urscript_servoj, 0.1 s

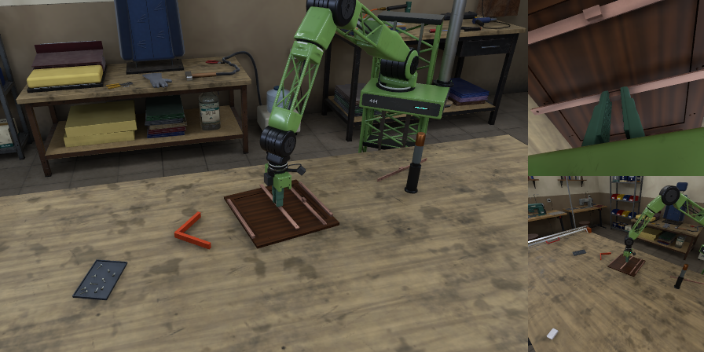R joints 14 58 91 1 30 27, 918 -205 28, 0 1 -100, 65 76 0, 17. Torso joints 700. Base. Camera 2078 302 874, -78 -38 -50, -43 90 -1
servoj([0.2358, 1.0170, 1.5966, 0.0088, 0.5272, 0.4671])
rq_move(214)
set_torso([0.700])
set_base([0.000, 0.000, 0.0000])

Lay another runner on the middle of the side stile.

servoj([0.2352, 1.0195, 1.5959, 0.0090, 0.5254, 0.4674])
rq_move(230)
set_base([0.000, 0.000, 0.0001])
